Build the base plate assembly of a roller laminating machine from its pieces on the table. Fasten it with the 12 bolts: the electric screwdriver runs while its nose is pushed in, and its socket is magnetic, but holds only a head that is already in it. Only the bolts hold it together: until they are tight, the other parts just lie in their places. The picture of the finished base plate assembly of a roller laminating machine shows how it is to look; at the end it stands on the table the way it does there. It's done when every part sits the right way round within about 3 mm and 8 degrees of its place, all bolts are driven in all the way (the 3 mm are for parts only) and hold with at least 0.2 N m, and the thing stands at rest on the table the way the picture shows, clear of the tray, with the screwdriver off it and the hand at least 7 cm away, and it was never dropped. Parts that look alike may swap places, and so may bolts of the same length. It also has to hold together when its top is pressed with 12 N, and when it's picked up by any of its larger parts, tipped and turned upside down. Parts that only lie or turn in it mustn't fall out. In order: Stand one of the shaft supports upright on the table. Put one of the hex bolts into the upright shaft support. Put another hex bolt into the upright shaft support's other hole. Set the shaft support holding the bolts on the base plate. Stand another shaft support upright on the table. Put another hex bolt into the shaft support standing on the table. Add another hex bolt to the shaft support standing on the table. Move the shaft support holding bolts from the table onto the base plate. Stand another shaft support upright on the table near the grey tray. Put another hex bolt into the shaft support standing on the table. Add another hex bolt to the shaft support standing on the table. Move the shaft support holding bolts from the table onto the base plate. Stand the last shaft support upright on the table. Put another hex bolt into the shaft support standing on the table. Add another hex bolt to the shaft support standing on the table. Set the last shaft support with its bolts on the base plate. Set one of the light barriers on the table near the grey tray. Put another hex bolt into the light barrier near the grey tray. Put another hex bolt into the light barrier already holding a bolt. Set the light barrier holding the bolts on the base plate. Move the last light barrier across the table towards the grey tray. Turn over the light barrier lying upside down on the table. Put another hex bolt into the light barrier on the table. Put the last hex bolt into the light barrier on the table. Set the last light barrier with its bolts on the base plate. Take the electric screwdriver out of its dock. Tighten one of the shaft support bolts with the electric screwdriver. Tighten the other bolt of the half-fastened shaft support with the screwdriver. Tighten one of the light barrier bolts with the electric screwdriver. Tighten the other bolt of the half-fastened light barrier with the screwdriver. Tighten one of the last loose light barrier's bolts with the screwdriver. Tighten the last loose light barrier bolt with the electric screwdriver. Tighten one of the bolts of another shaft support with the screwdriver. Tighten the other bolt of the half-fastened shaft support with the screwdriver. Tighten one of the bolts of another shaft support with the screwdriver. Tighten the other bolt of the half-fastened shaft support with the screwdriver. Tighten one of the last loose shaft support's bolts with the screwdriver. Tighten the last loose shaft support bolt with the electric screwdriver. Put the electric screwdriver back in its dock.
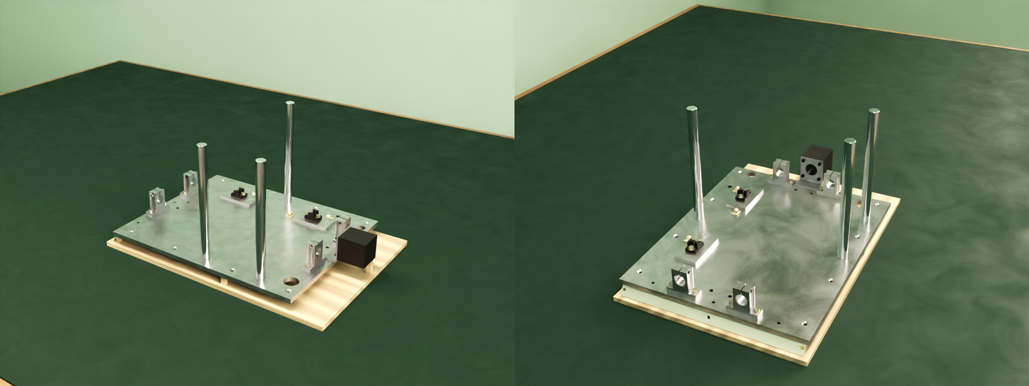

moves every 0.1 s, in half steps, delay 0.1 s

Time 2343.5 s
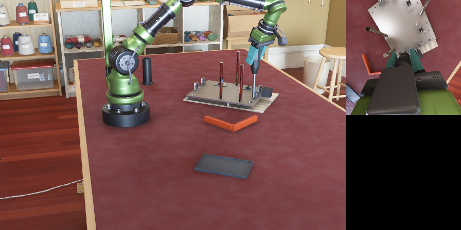C522 R575614661473593527572500569037e513550649

hold
hold
R499508502
hold
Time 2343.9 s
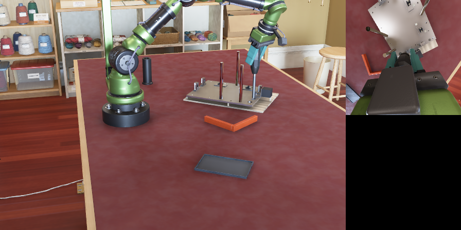C522 R575614661474593527572500569037e513550649

hold
R500508500
R500510500
hold
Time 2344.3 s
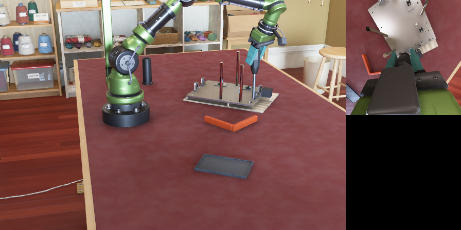C522 R575614661474593527572500569037e513550649

hold
hold
hold
hold
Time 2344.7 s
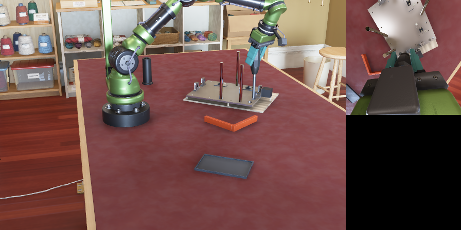C522 R575615661474593527572500569037e513551649

R500510503
hold
hold
R500508500
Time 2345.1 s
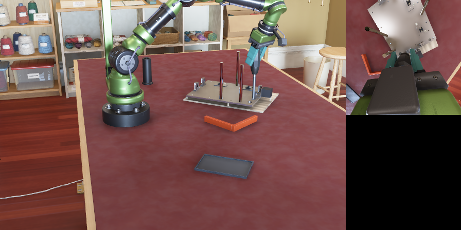C522 R575615661473593527572501569037e513551650

hold
hold
hold
hold
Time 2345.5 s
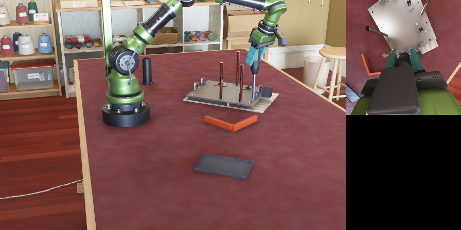C522 R575615661473593527572501569037e513551649

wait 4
R499504502
R500500500
R500492500
R500484500
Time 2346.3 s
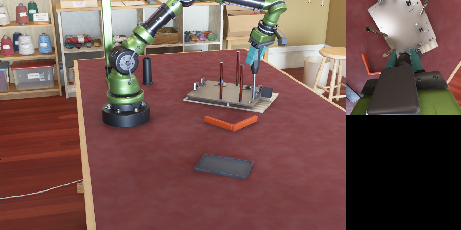C522 R575614661473592527572500569037e513550649

R499470502
R499458502
R494456508500504500500
R486456517500508500500
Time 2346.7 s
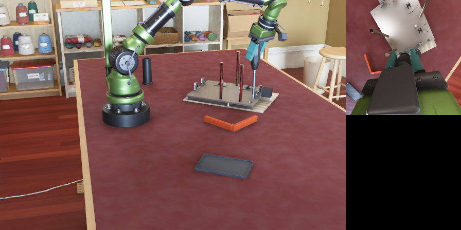C522 R575608661474593527573500569037e512549648

R472460531500514500500
R460464542500520500500
R446470554500526500500
R437478562502530501500
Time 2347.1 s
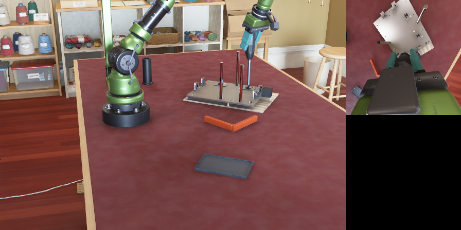C522 R568600669478593530580500559037e501540650

R433484567502532501500
R433490567499532502500
R432496568499532502500
R433502569500532500500
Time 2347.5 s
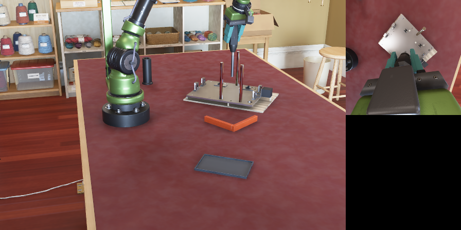C522 R553598683485593535592500539037e484532651

R434506568500532500500
R436508566500532500500
R438514563502530501500
R445518558502528501500
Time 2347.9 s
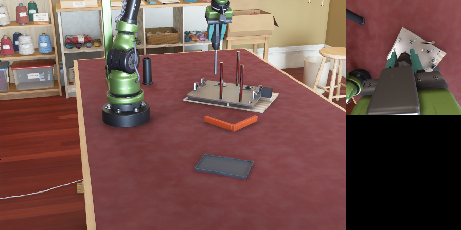C522 R539599698494593537599500516037e472528646

R456520544500522500500
R468518530500516500500
R482512516
R492506506e504500493
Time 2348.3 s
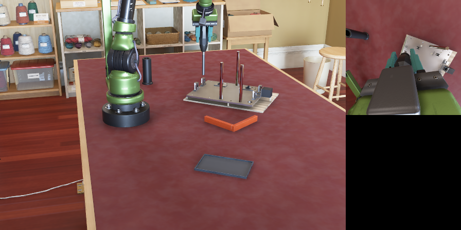C522 R531604707500592538600500501037e469527644

R499502502500502500500
hold
hold
hold
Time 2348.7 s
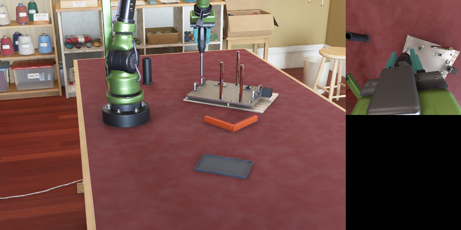C522 R530605707500592538600500500037e469527643

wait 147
R500502500
R503504503
R506508502
R506508502
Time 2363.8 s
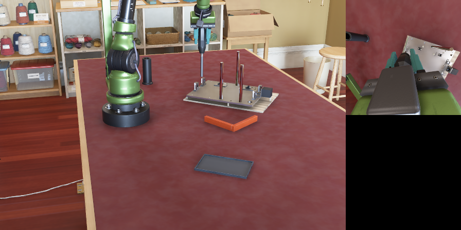C522 R531606707500592538600500500037e470527645

R504508501
R502508501
R500506500
R498504499
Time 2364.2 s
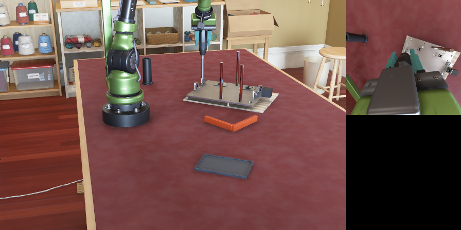C522 R532607708500592538600500500037e471527646

hold
hold
hold
hold
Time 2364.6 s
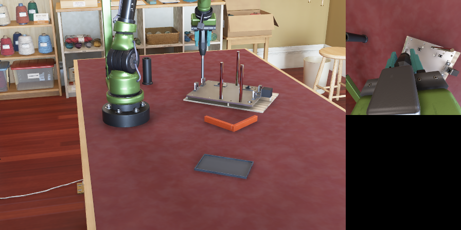C522 R531607707500592538600500500037e470527645

hold
hold
hold
hold
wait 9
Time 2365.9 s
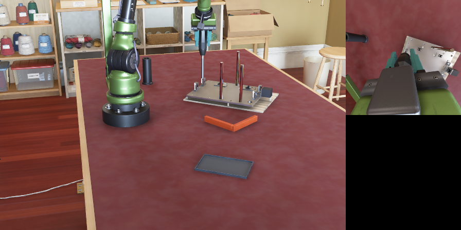C522 R531607707500592538600500500037e470527645

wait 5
R500502500
R500498500
R500494497
R498492493
R498492490
R498498490
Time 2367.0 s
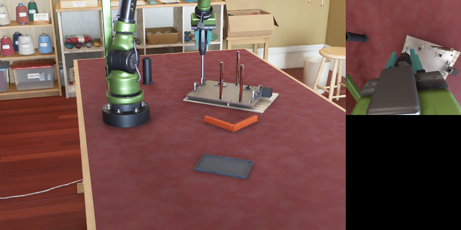C522 R531607706500592538600500500037e470527644

R499504492
R499512494
R500518497
R498518499
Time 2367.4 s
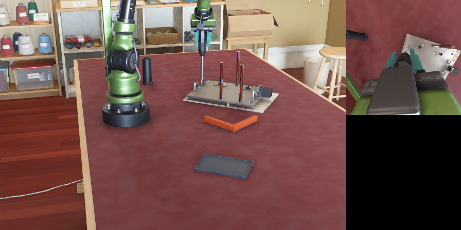C522 R531609705500592538600500500037e470527644

R500514500
R500508500
R500504500
R500502500
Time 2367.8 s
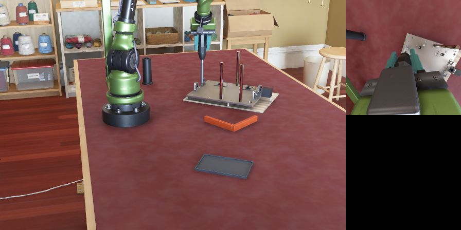C522 R531612705500592538600500500037e471527645

R500502500
R500502500
hold
hold
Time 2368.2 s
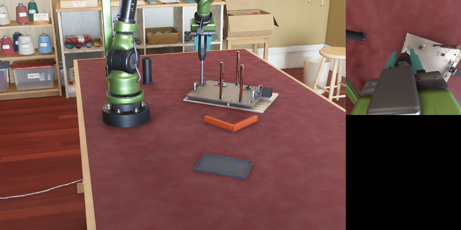C522 R531612705500592538600500500037e471527645

R499500502
hold
R497500500
hold
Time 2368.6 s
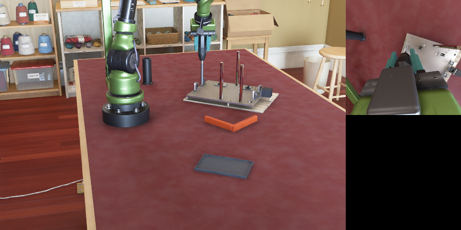C522 R531612705500592538600500500037e471527645

R500500500
R500500503
R500500503499500502500
R500500503
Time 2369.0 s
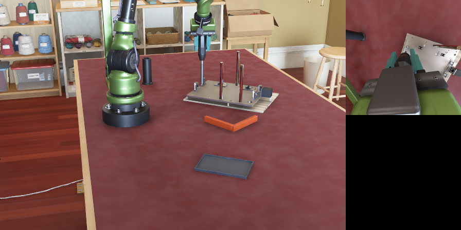C522 R531612706500593538600500500037e471527646

hold
R502498501
R499498502
hold
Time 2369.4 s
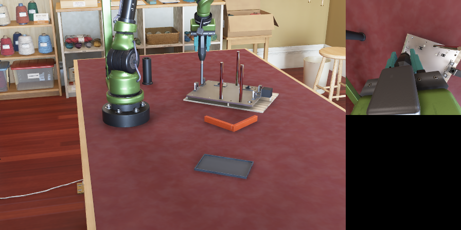C522 R531613706500593537600500500037e471527646

R498498499
R500500497
R501500496
hold
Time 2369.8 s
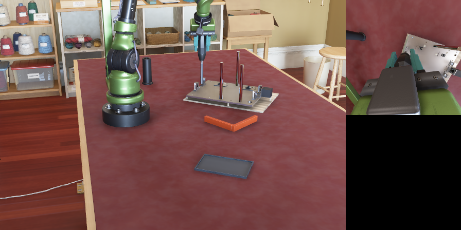C522 R531613706500593538600500500037e471527646

hold
hold
hold
hold
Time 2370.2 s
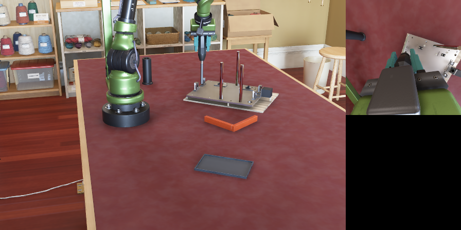C522 R531613705500593538600500500037e471527646

hold
hold
hold
hold
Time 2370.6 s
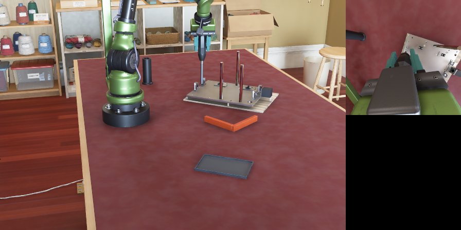C522 R531613705500593538600500500037e471527646

hold
hold
hold
hold
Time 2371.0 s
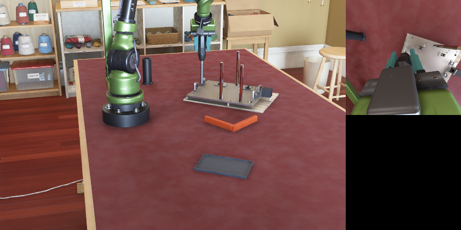C522 R531613705500593538600500500037e471527646

hold
hold
hold
hold
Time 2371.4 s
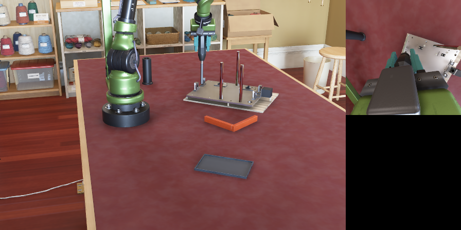C522 R531613705500593538600500500037e471527646

hold
hold
hold
hold
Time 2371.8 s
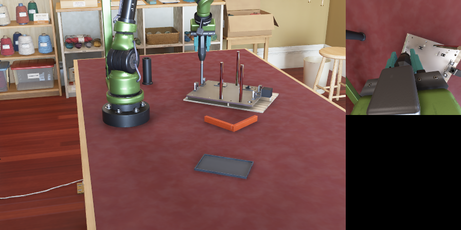C522 R531613705500593538600500500037e471527646

hold
hold
hold
R500502500
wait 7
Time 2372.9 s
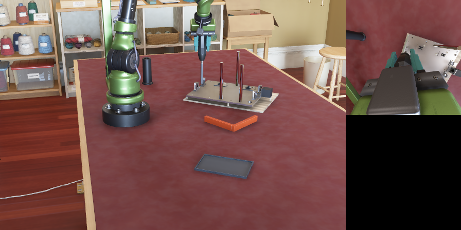C522 R531613705500593538600500500037e471527646

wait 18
R500498500
hold
R500498503
hold
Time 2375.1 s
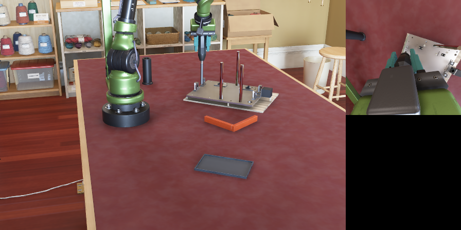C522 R531613706500593537600500500037e471527646

R502500501
R500502500
hold
hold
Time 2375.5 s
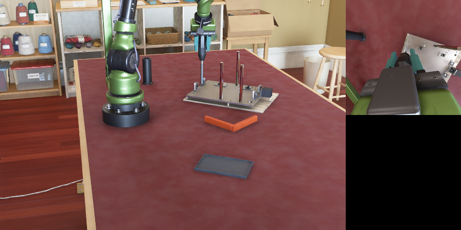C522 R531613706500593538600500500037e471527646

hold
hold
hold
hold
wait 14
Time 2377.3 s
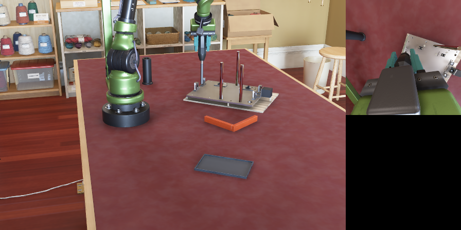C522 R531613706500593538600500500037e471527646

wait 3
R500500500
R500498500
hold
hold
R502500501
R502502501
R500502500
hold
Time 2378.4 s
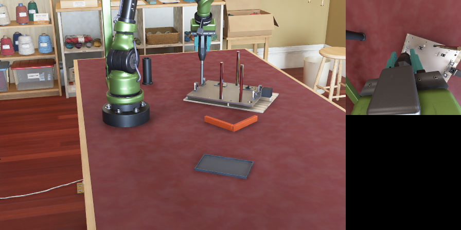C522 R531613706500593538600500500037e471527646

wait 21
R500500500
hold
R502498501
hold
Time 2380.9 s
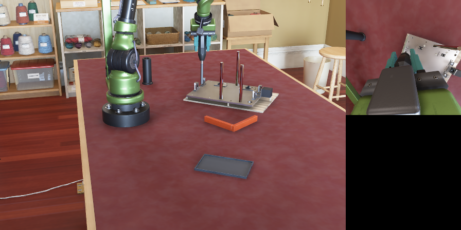C522 R531613706500593537600500500037e471527646

R502500501
R502502501
hold
hold
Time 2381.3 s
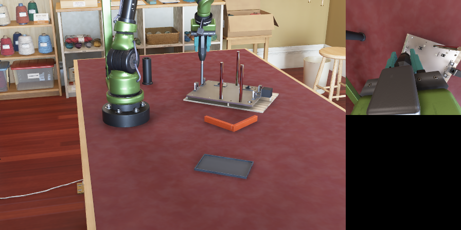C522 R531613706500593537600500500037e471527646

hold
hold
hold
hold
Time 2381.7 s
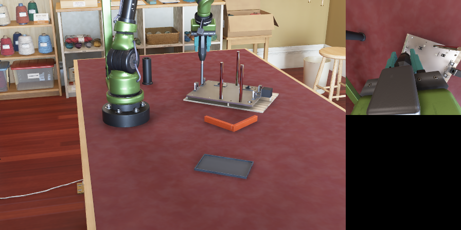C522 R531613706500593537600500500037e471527646

hold
hold
hold
hold
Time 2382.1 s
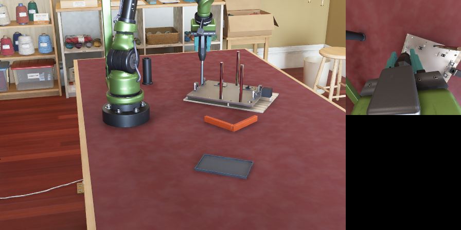C522 R531613706500593537600500500037e471527646

hold
hold
hold
hold
hold
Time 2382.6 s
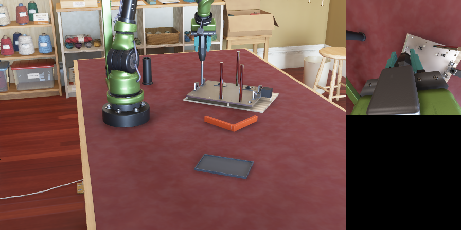C522 R531613706500593537600500500037e471527646

hold
hold
hold
hold
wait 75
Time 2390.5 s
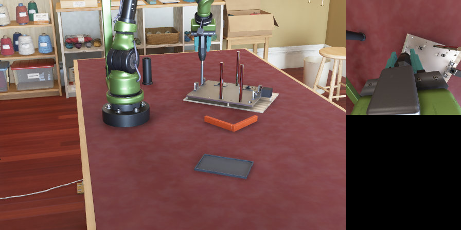C522 R531613706500593537600500500037e471527646

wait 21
R500502500
R500504500
R500506500
R500506500
R500506500
hold
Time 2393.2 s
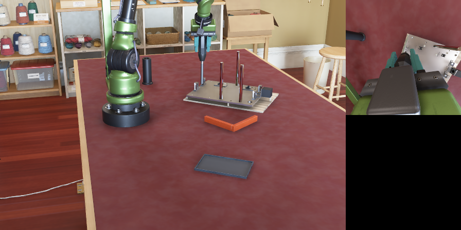C522 R531613706500593538600500500037e471527647

R500506500
hold
R500508500
hold
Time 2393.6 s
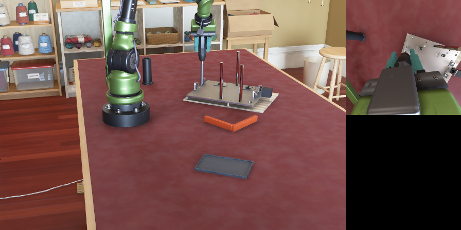C522 R531613706500593538600500500037e471527647

hold
R500504500
R500506500
hold
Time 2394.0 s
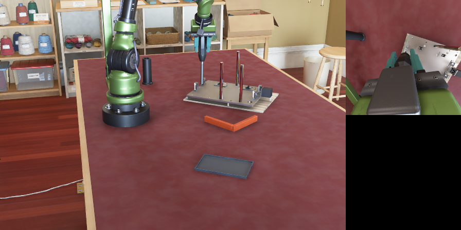C522 R531613706500593538600500500037e471527647

hold
hold
hold
R500506500
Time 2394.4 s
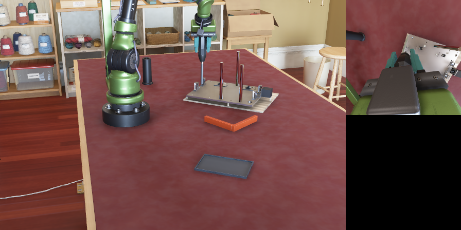C522 R531614706500593538600500500037e471528647

R500508500
hold
R500506500
hold
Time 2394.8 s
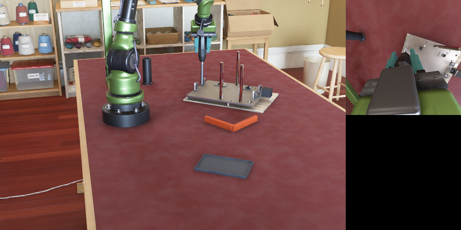C522 R531614706500593538600501500037e471528647

hold
hold
R500506500
R500508500
